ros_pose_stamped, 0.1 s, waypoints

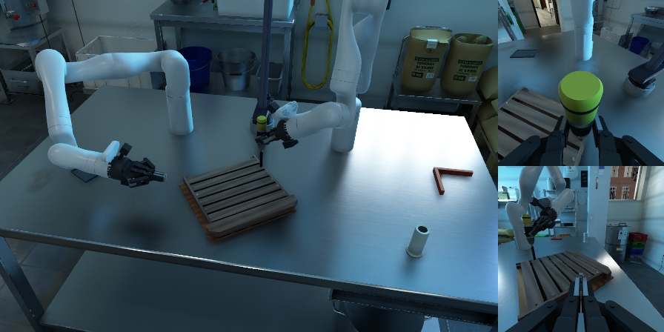R 520 -243 126, 0 99 -12, 100 0 0, 2. L 303 56 168, -41 -70 -58, -86 51 0, 31. Camera 1415 218 914, -78 -15 -61, -19 98 0
right_pose: {position: {x: 0.5196, y: -0.2426, z: 0.1259}, orientation: {x: -0.529, y: -0.527, z: -0.468, w: 0.471}}
right_gripper: {position: 0.0016}
left_pose: {position: {x: 0.3029, y: 0.0555, z: 0.1677}, orientation: {x: 0.441, y: -0.773, z: 0.226, w: 0.397}}
left_gripper: {position: 0.0314}

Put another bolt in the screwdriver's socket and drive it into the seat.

right_gripper: {position: 0.0000}
left_pose: {position: {x: 0.3031, y: 0.0543, z: 0.1682}, orientation: {x: 0.443, y: -0.771, z: 0.225, w: 0.397}}
left_gripper: {position: 0.0004}
